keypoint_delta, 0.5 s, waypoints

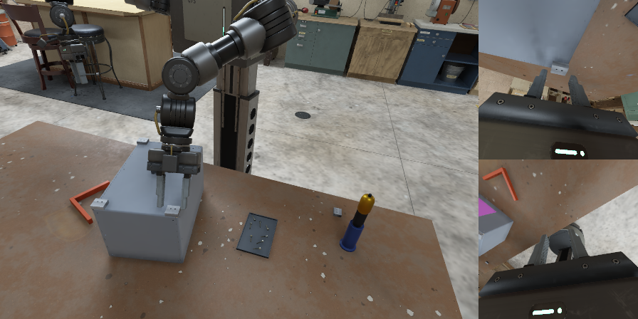R -567 392 1005, 13 97 -20, -73 23 64, 39. L -130 460 457, -4 86 -50, 100 0 -7, 43. Base. Camera 678, 3 58 81, 100 -5 0

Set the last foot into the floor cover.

R500500500 L550479540504516529498497493 B500500500
